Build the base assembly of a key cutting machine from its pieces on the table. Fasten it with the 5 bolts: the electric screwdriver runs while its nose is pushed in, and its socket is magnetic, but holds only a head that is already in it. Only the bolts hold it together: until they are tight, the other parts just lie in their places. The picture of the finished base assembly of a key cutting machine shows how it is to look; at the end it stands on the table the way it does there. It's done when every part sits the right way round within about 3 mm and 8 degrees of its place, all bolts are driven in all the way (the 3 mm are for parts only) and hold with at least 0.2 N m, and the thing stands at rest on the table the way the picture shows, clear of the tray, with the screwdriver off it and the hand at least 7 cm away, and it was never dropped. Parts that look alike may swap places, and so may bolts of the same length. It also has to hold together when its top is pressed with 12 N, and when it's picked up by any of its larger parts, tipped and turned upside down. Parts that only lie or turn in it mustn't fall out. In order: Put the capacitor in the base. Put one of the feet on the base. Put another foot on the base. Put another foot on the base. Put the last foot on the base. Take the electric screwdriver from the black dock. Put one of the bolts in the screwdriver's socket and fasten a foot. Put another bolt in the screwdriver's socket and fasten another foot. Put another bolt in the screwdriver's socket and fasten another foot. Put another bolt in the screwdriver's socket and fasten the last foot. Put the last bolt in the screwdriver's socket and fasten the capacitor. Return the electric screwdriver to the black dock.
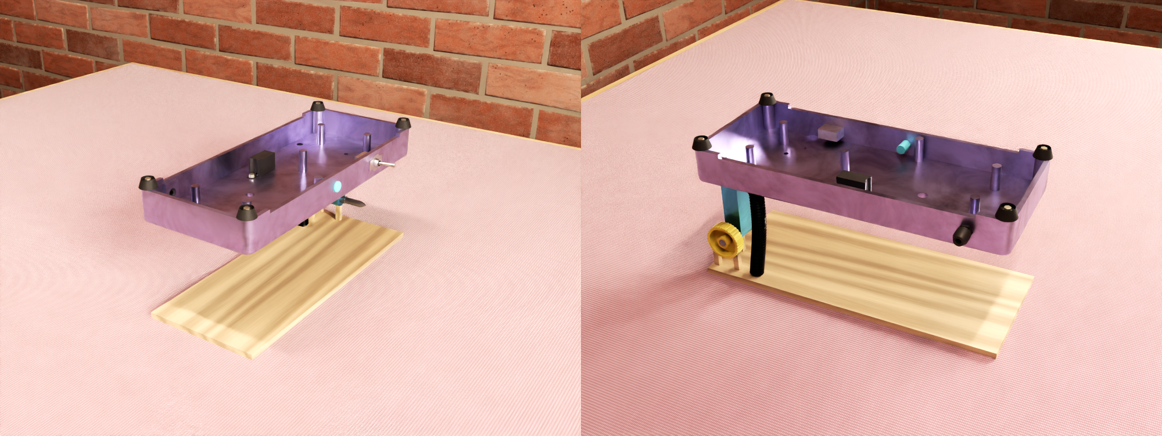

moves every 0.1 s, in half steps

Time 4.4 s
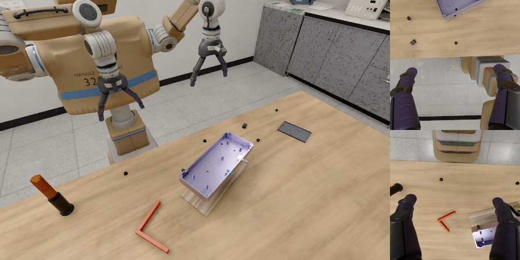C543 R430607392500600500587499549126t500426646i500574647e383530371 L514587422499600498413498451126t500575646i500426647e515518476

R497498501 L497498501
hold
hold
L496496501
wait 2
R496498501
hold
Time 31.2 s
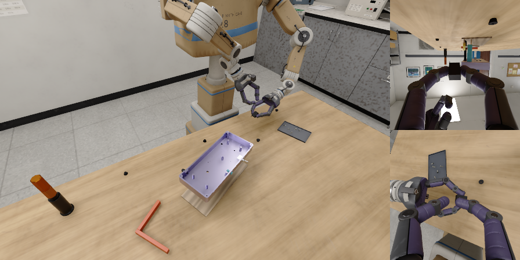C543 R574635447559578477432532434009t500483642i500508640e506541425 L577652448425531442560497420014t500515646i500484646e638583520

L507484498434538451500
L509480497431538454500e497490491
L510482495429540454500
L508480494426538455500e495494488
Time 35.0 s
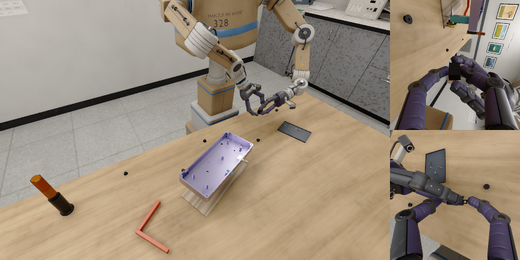C543 R581645445559577477432532434043t500470646i500529647e504555426 L582645445414528457482405475014t500515646i500484646e636579515

hold
hold
R497496501
R497494501
R497492501498502499500
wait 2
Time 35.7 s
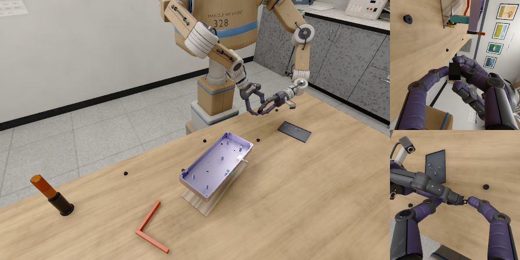C543 R581644445559577476432532434043t500470646i500529647e504554426 L582645445414528457482405475014t500515646i500484646e636579515

hold
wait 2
Rt500505500i500495500
hold
Rt500505500i500495500
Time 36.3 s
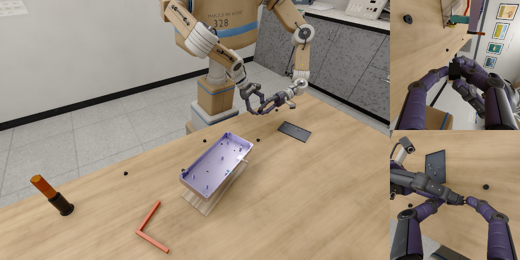C543 R581644445559577476432531434035t500474646i500525647e504554426 L582645445414528457482405475014t500515646i500484646e636579515

Rt500505500i500495500
Rt500505500i500495500
Rt500505500i500495500
Rt500505500i500495500
Rt500501500i500498500
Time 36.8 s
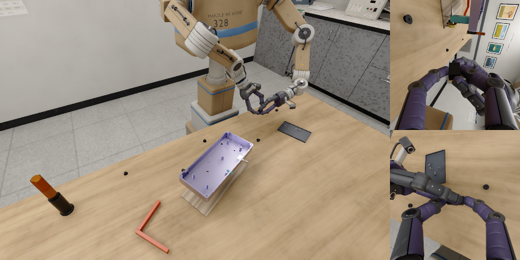C543 R581644445559577476432531434024t500480647i500521647e504554426 L582645445414528457482405475014t500515646i500484647e636579515

Rt500504499i500494498
Rt500507497i500489496
Rt500509496i500486494
Ri500487495
Rt500509497i500486496
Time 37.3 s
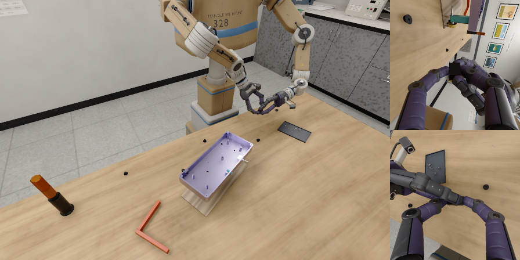C543 R581644444559577476432531434022t500481646i500519646e504554426 L582645445414528457482405475014t500515646i500485646e636579515

Ri500487496
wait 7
Lt500493498i500510497
Lt500498499i500503499
Lt500501500i500499500
Lt500503500i500497500
Lt500503500i500497500
hold
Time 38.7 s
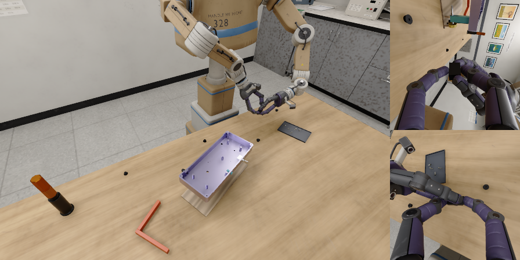C543 R581644445559577476432531434022t500481646i500519646e504554426 L582645445414528457482405475020t500518647i500481647e636579515

Lt500502500i500499500
hold
Lt500502500i500498500
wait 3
Lt500503500i500497500
L501494504
L508492507t500505500i500496500
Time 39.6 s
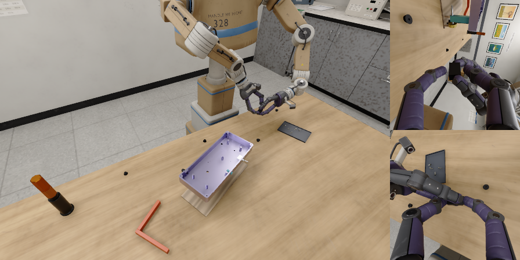C543 R581644444559577476432531434022t500481646i500519646e504554426 L582645445414528457482405475029t500523647i500477647e636579515

L519490512
L528486517i500497500e528490517
L535484522
L535482522t500500499
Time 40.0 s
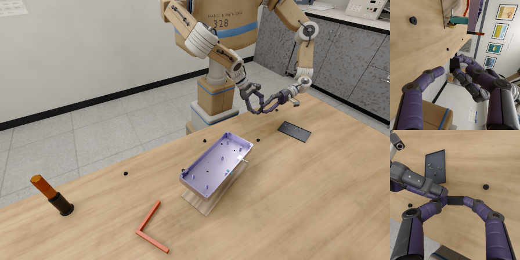C543 R581644445559577476432531434022t500481646i500519646e504555426 L588643448414528457482405475036t500526647i500474647e642577518

L530486518
L519490512
hold
hold
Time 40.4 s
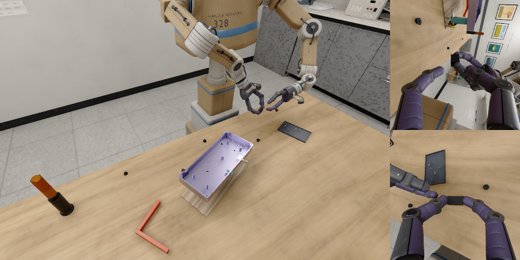C543 R581644445559577476432531434022t500481646i500519646e504555426 L593642450414528457481405475036t500526646i500474647e645575520

hold
hold
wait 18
R496492499505508497500 L499496502508496502500
R496486499514518494500 L503496503515492507500
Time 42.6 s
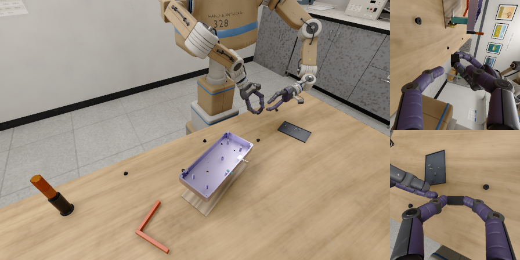C543 R581644444559577475431533436022t500481646i500519646e504555426 L593642450414528457482405473036t500526646i500474647e645575520

R494474498526536490500 L508496507532482517500
R493462496538552485500 L513498511548474526500
R488454492548566482500 L519498512564466535500
R485454487553572479500 L522498511571462540500t500501500
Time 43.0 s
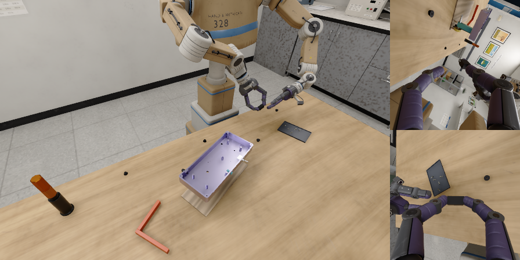C543 R580637442558578475419552473022t500481646i500519646e498557424 L596642452417529451505418443036t500526646i500474647e648574525

R479464481554576477500 L524496512572462542500
R473474472554578477500 L524498512572460544500
R466484464554578477500 L524498512569460546500
R461492458552578475500 L522498511567462545500
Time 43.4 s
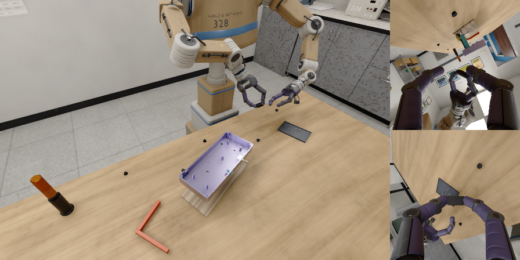C543 R574632436557578474432562539022t500481646i500519646e488562423 L601642455423531444545464418037t500527646i500474647e652575533

R458498455552578475500 L522496511566462549500
R458498453552576475500 L524498512568460551500
R458498453552576475500e439512499 L523498514567460553500
R458498455550576474500 L524498512564460554500
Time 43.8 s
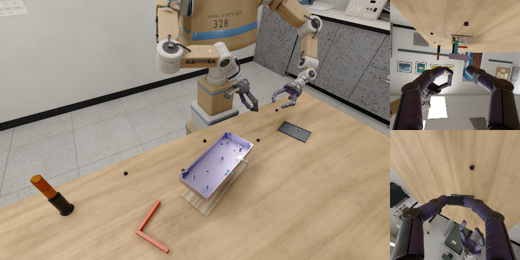C543 R565632426556578472478546586022t500481646i500519646e474567423 L606642457428533439569522431037t500527646i500474647e654576540

R455496456551578472500 L524498512563458558500e503506530
R455496456551578472500 L524498512561458558500
R456496454551578472500 L524498512563458560500
R456498454551578472500 L525498512560458561500t500501500i500499499
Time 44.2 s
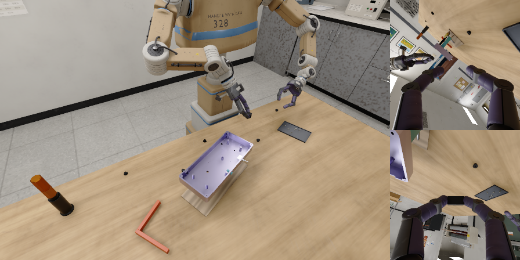C543 R555632417555578470536511593021t500481646i500519646e463569424 L611641459434534433563573475037t500527646i500474647e655577548

R457498457551578472500 L525498512557458565500
R457498457549578472500 L524498512556458567500i500499500
R458498455549578472500 L524500512556458567500
R458498455549578472500e464496507 L524498512552458567500
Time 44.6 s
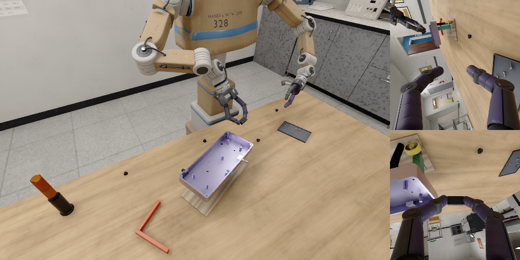C543 R546633408553579468577472557021t500481646i500519646e454570427 L617641460439534428523594524039t500528646i500473647e654580555

R456498454550580470500 L524498512549458568500
R458498455548578469500 L524498512546460565500
R456498454546578469500 L522500511546460567500
R455498456546578469500 L522500511545460569500
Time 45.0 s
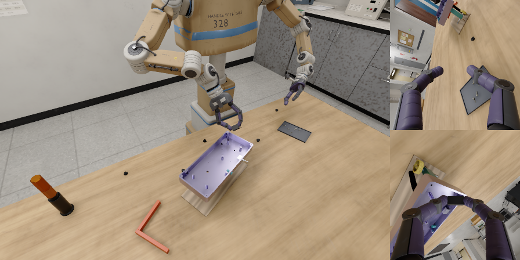C543 R538633399551579466583444494021t500481646i500519646e446569429 L622641462446532423469578555039t500528646i500472647e653582561

R457496457546578469500 L524498512544460573500e493508521
R458496455546578469500 L525498512541458574500
R460496455546578469500 L526498511538460571500
R458496455547580467500e484494505 L522498509535462568500
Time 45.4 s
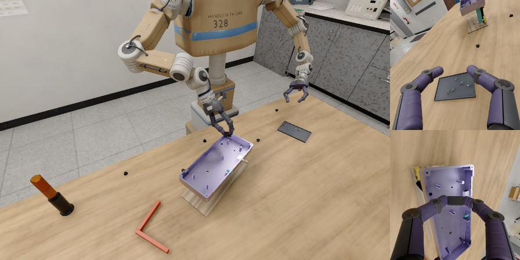C543 R530633390549579464548441435021t500481646i500519646e441569431 L629641463452531418423530556039t500528646i500473647e651584567

R457498457545578466500 L515498507525472552500
R456498454545580466500 L509498505517480537500
R457498457544578468500 L505498504509490518500
R459498457542578467500
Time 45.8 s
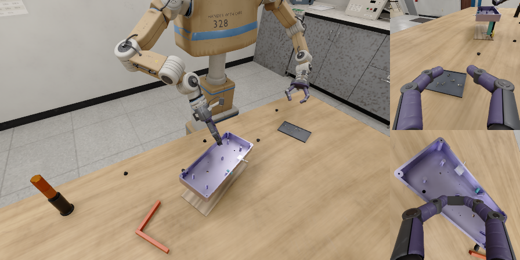C543 R522633380547580462490463408021t500481646i500519646e438569433 L631642464457530415411499545039t500528646i500473647e650585569

R466498464540574469500
R470500469538572468500
R479508481529556476500
R487516489520538483500
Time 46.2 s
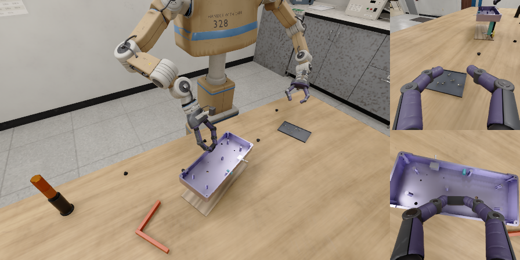C543 R516633373545580461442493419021t500481646i500519646e438571434 L632642464457530415411499545039t500528646i500473647e650585570

R493518496509520490500
R498514499503508497500
hold
R499502502
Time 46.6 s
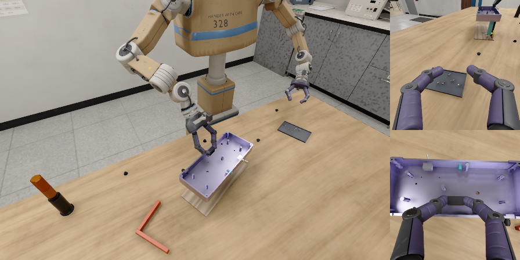C543 R515636372545580461434500425021t500481646i500519646e438573435 L632642464457530415411500545039t500528646i500473647e650585570

R499498502
hold
hold
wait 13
R499502502
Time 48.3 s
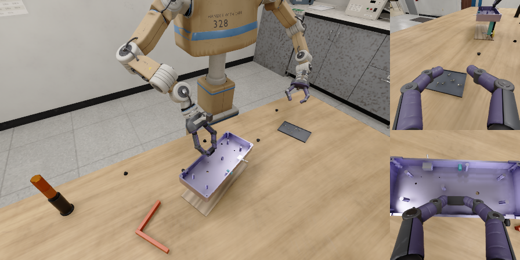C543 R515637372545580460434499424021t500481646i500519646e439573435 L632642464457530415411500545039t500528646i500473647e650585569

R501508503500502500500
R501516504
R503524505499502497500
R501526503499502497500
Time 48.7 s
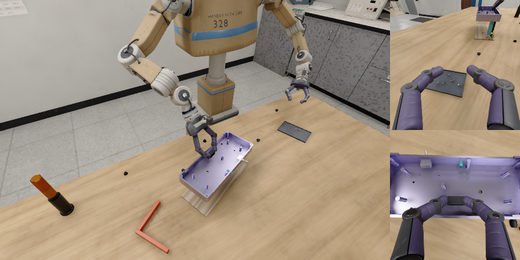C543 R516641372545580460434500425021t500481646i500519646e439574436 L632642464457530415411500545039t500528646i500473647e650585569

R499524502
R499518502
R499514502
R499506502
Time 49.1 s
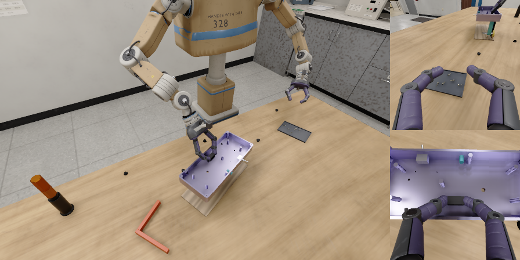C543 R516645372545580460433500426021t500481646i500519646e440577437 L632642464457530415411500545039t500528646i500473647e650585569

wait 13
R499498502
hold
R499498502498500499500
hold
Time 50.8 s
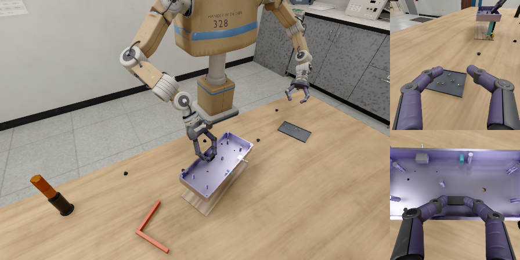C543 R516645372545579459433500426021t500481646i500519646e440577437 L632642464457530415411500545039t500528646i500473647e650585569

R497498501
R497498501
R499500502
R499502502e504496495
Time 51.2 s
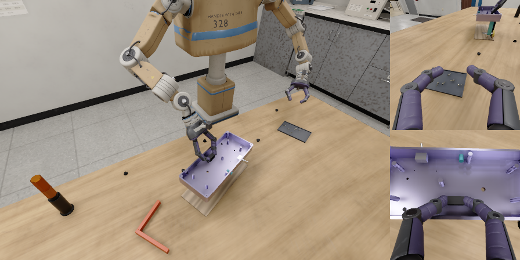C543 R516646372545579459433499426021t500481646i500519646e440577437 L632642464457530415411500545039t500528646i500473647e650585569

R499502502
R497502501
R499502502
R499502502
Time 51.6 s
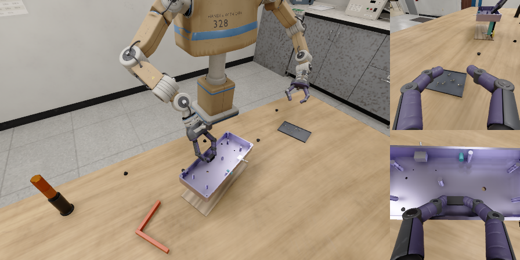C543 R516647372545579459433499426020t500482646i500518646e440577437 L632642464457530415411500545039t500528646i500473647e650585569

R499502502
hold
R499496502
hold
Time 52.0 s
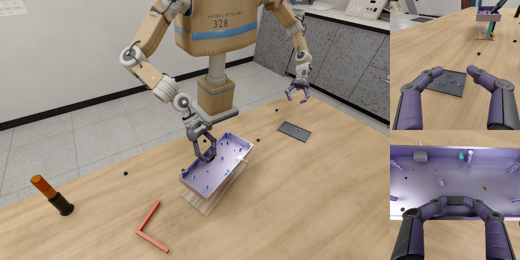C543 R516647372545579459433499426020t500482646i500518646e440577437 L632642464457530415411500545039t500528646i500473647e650585569

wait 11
Rt500504499i500494498
Rt500499500i500499500
Rt500498500i500502500
Rt500497500i500504500
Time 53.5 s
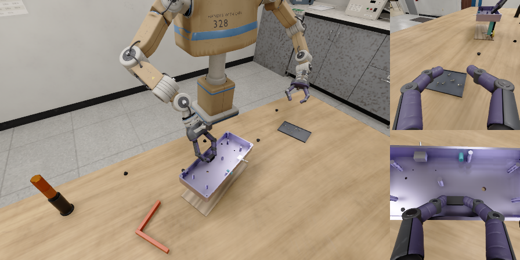C543 R516647372545579459433499426023t500480646i500519646e440577437 L632642464457530415411500545039t500528646i500473647e650585569

Ri500503500
Rt500498500
hold
Rt500499500i500501500
Rt500497500i500503500
R499498504
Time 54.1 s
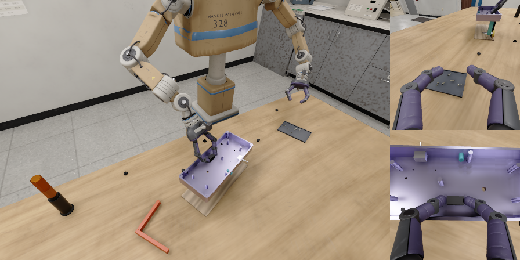C543 R516647372545579459433500426031t500476646i500523646e440577437 L632642464457530415411500545039t500528646i500473647e650585569

hold
hold
R499494502t500498500i500502500
R499488502
R499478502t500498500i500502500
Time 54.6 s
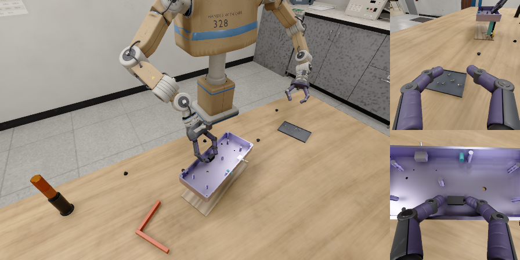C543 R516646372545579459433500426036t500474646i500526646e440576437 L632642464457530415411500545039t500528646i500473647e650585569

R499466502
R499460502
R499458502
R499462502
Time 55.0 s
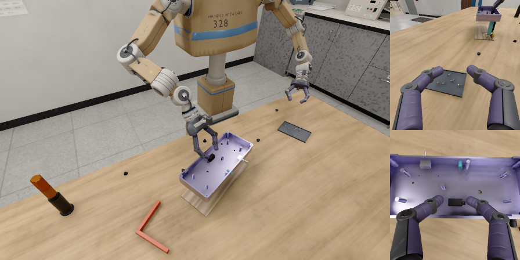C543 R516639372545579459433499426038t500473646i500527646e438574436 L632642464457530415411500545039t500528646i500473647e650585569

R499472502
R499482502
hold
hold
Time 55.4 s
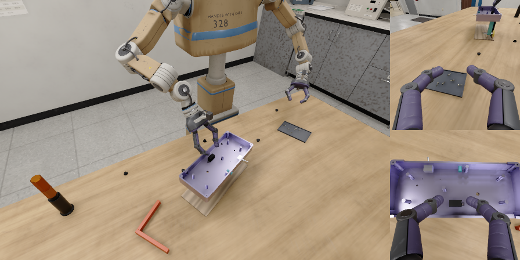C543 R516636372545579459433499426038t500473646i500527646e438572435 L632642464457530415411500545039t500528646i500473647e650585569

hold
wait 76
L499498504
L496504513500498500500
L493514527500496500500i500502500
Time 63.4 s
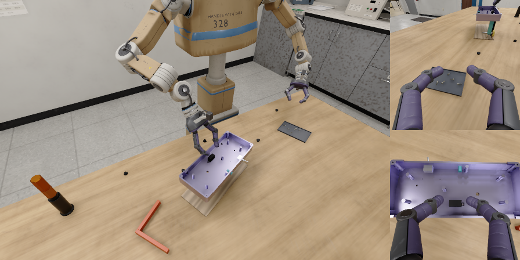C543 R516636372545579459433500426038t500473646i500527646e438572435 L631643466458530415410499544039t500528646i500473647e649585570

L488530549500492500500t500496499i500507498
L483538564500488500500t500492498i500512497
L481544572500486500500t500487497i500518494
L481546572498486499500t500492498i500511497
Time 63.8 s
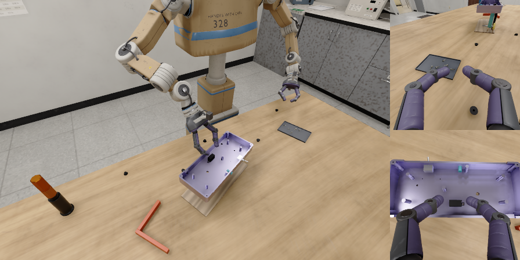C543 R516636372545579459433499426038t500473646i500527646e438572435 L628651479465530412407499537016t500518644i500486643e645587579

L481546572498488499500t500504502i500492503
L482542568500488500500i500488505
L485532552500490500500
L490520532i500496501
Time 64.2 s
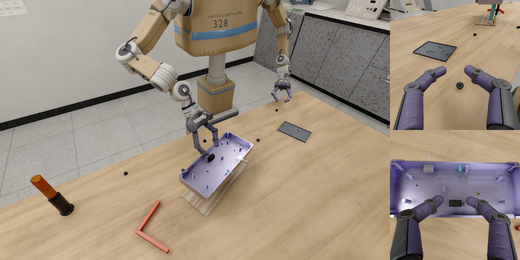C543 R516636372545579459433499426038t500473646i500527646e438572435 L626659491471530409405500530031t500524646i500477647e639589586

L495508515498496499500
L498502506500498500500
hold
hold
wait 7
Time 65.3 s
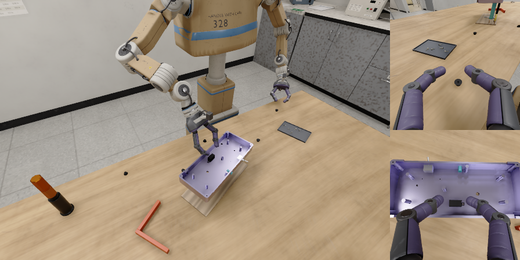C543 R516636372545579459433499426038t500473646i500527646e438572435 L625660492472530409404500529031t500524646i500477647e637590587

L498504499
L495514496
L492530491
L489542488499500502500
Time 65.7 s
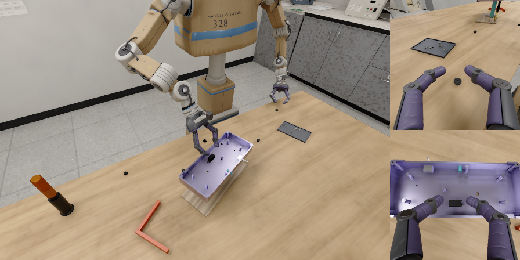C543 R516636372545579459433499426038t500473646i500527646e438572435 L625664491472530409404500529031t500524646i500477647e636592585

L490544491
L492538493
L497526497
L497516501
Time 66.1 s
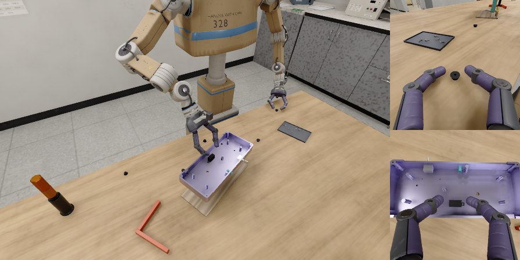C543 R516636372545579459433500426038t500473646i500527646e438572435 L623672489472529409404499529031t500524646i500477647e631598579

L499508502
hold
hold
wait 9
L499500502
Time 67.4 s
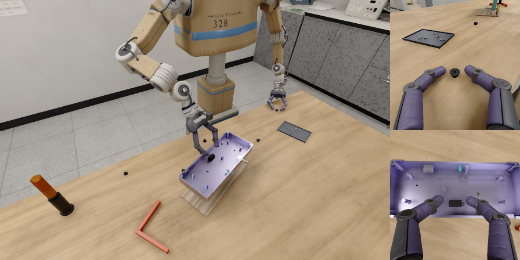C543 R516636372545579459433500426038t500473646i500527646e438572435 L623673489472530409404499529031t500524646i500477647e630599578

L499504502
L499506502
L499508502
L499506502
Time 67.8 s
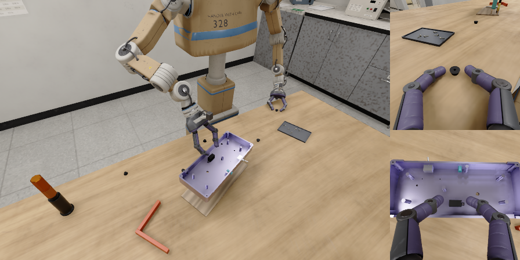C543 R516636372545579459433500426038t500473646i500527646e438572435 L623675489472530409404499529031t500524646i500477647e629600577

L499498502
Li500499500
hold
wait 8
Lt500495500i500505500
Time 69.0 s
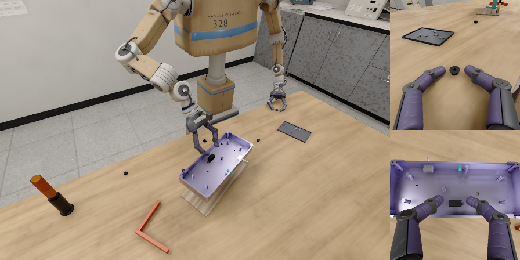C543 R516636372545579459433500426038t500473646i500527646e438572435 L623675489472530409404499529032t500524646i500476647e629600577

hold
Lt500495500i500505500
Lt500495500i500506500
Lt500495500i500506500
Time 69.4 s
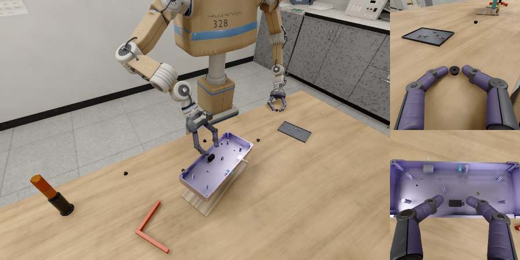C543 R516636372545579459433500426038t500473646i500527646e438572435 L623675489472530409404499529021t500519646i500482647e629600577

Lt500494500i500506500
Lt500494500i500506500
Lt500496500i500503500
Lt500496498i500506497
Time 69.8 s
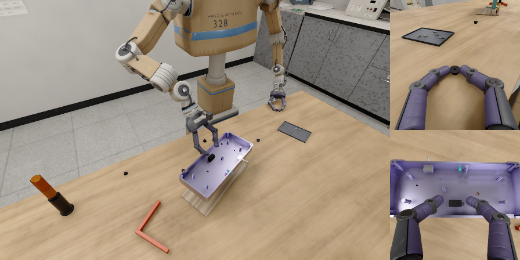C543 R516636372545579459433500426038t500473646i500527646e438572435 L623675489472530409404499529015t500516647i500484648e630600577

Lt500495497i500508496
Lt500493497i500510496
hold
Li500508498
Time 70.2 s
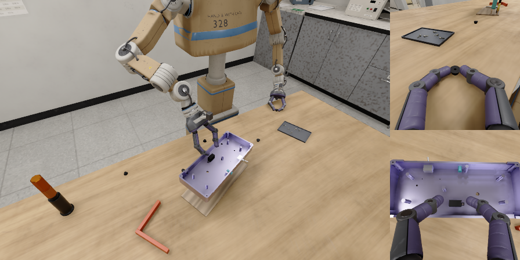C543 R516636372545579459433500426038t500473646i500527646e438572435 L623675489472530409404499529013t500516646i500486646e629600577

hold
hold
hold
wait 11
R505494510499498497500 L500496500t500495499i500507498
